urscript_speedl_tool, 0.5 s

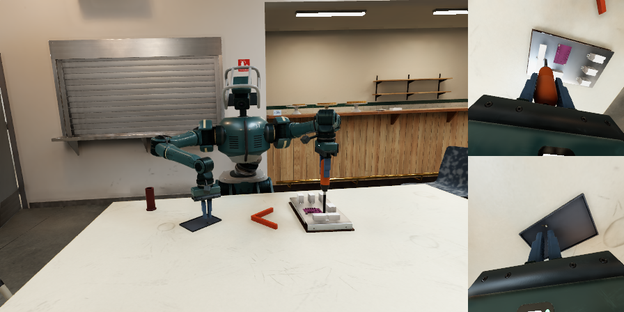R -126 432 1053, 0 100 0, -92 0 -40, 9. L 336 259 1005, 0 100 1, -1 -1 100, 34. Base. Camera 467, -1 18 98, 100 4 0

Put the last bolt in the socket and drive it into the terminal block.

speedl(in_tool([0.000, 0.000, 0.000, 0.00, 0.00, 0.00]), a=5) # right
rq_move(233) # right
speedl(in_tool([0.002, -0.006, 0.010, 0.00, 0.00, 0.00]), a=5) # left
rq_move(254) # left
set_base([0.000, 0.000, 0.000])
